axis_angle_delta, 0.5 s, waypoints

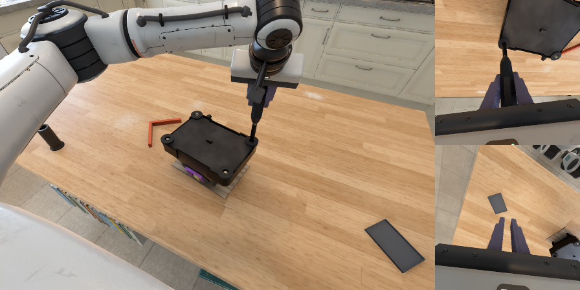R 405 -288 289, 24 9 -97, -34 94 0, 16. L 594 126 269, 49 12 -86, -23 97 0, 28. Base. Head 25 47. Camera 141 33 583, 62 29 -73, 42 -91 0

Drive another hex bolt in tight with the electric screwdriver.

right position: 0.1 0.1 0.0
left position: 0.1 0.3 -0.6; rotation: -0.09 -0.90 -0.43 0.1; gripper: 1.8
base: 0.0 0.0 0.0
head: -0.6 0.0
